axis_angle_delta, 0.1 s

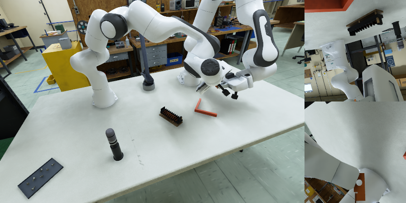R 414 279 950, -51 59 -63, -10 -76 -64, 12. L 434 308 928, -24 -92 -31, 91 -32 25, 1. Camera 993 -253 1360, -78 21 -59, 31 95 -7

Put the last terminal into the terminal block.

right position: -0.3 0.4 -0.4; rotation: 0.65 -0.69 -0.32 0.3
left position: 0.0 0.0 0.0; gripper: 0.0
